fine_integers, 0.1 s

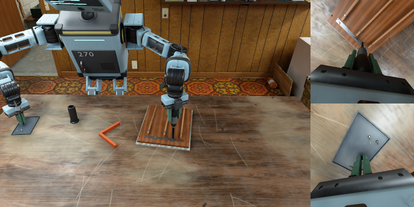R 482 -342 775, 0 0 -100, 78 -63 0, 6. L 608 462 911, 0 1 -100, -42 91 0, 36. Base. Camera 1488 387 1587, -83 -1 -56, -1 100 0
48187,-34153,77501,-28319,-13590,-26,612,60778,46168,91105,-6702,30647,87,3600,0,0,0

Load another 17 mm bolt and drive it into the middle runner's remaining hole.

48276,-34118,77403,-28308,-13589,-25,0,60783,46172,90405,-6683,30692,59,12,2,17,0
